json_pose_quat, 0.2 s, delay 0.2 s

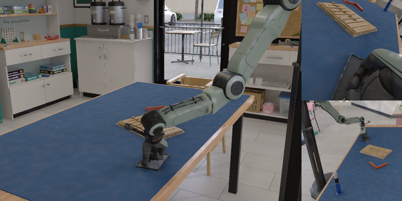R 621 54 4, 24 -7 -97, -51 -86 -6, 0, tips 22 43 128, 24 70 131, 8 52 90, -13 48 79. Base. Camera 757 1294 637, -12 -95 -28, -99 12 -1
{"arm": {"position": [0.621, 0.054, 0.004], "rotation": [0.004, 0.955, -0.268, 0.125], "gripper": 0.000, "thumb": [0.022, 0.043, 0.128], "index": [0.024, 0.070, 0.131], "middle": [0.008, 0.052, 0.090], "ring": [-0.013, 0.048, 0.079]}, "base": [0.000, 0.000, 0.000]}

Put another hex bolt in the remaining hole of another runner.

{"arm": {"position": [0.622, 0.054, 0.000], "rotation": [0.003, 0.955, -0.268, 0.126], "index": [0.024, 0.069, 0.131]}}
